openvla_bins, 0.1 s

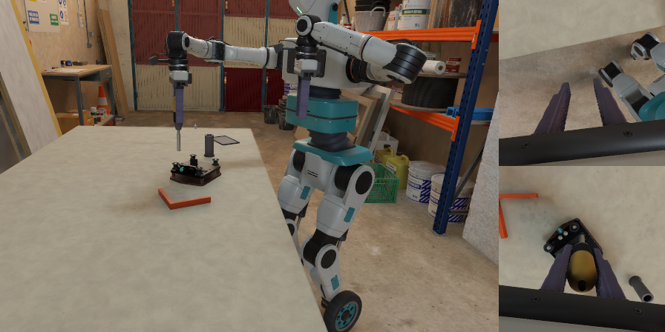R -251 -169 1307, -5 95 31, -32 -31 90, 34. L 163 -165 1162, -4 95 32, -3 -32 95, 40. Base. Camera 491, 4 -95 -32

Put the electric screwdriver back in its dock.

132 121 141 128 128 128 48 128 128 128 128 128 128 80 128 128 128
